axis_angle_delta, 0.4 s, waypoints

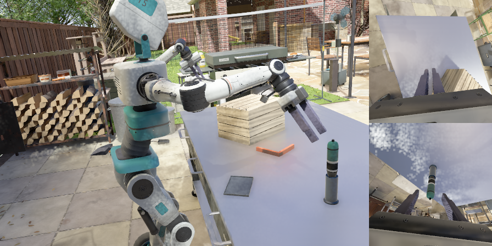R 488 -653 1002, 31 -48 -82, 84 54 0, 76. L 489 372 1067, 49 9 -87, 83 -36 43, 12. Base. Camera -202 -1443 1380, 27 92 -29, 94 -32 -11

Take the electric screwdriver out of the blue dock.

right position: 0.6 -1.1 -1.8; rotation: -0.10 -0.73 0.67 0.2
left position: 0.0 0.0 0.0
